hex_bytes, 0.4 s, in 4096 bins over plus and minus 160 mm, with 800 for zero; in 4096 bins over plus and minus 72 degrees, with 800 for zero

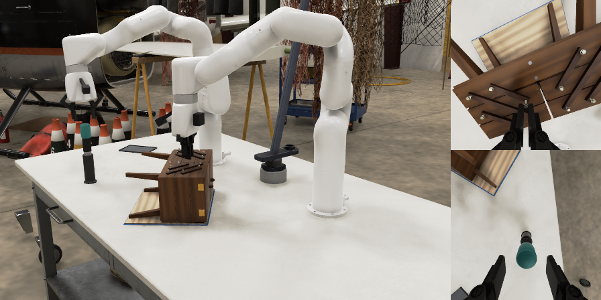R -522 375 1816, 12 97 -21, -88 1 -47, 60. L -126 431 1525, 0 100 0, 43 0 90, 6. Camera 635, 0 27 96, 100 2 0

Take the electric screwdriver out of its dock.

79F8149DE80080080053879C7FD87B800800800FF4
